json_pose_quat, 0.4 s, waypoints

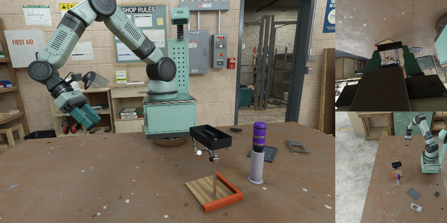R 294 -296 219, 12 63 -77, -98 19 0, 48. Camera 917 -73 391, -97 7 -24, 8 100 -4
{"arm": {"position": [0.294, -0.296, 0.219], "rotation": [0.263, -0.597, 0.726, 0.219], "gripper": 0.048}}

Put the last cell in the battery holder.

{"arm": {"position": [0.339, -0.157, 0.248], "rotation": [0.245, -0.657, 0.671, 0.242], "gripper": 0.038}}
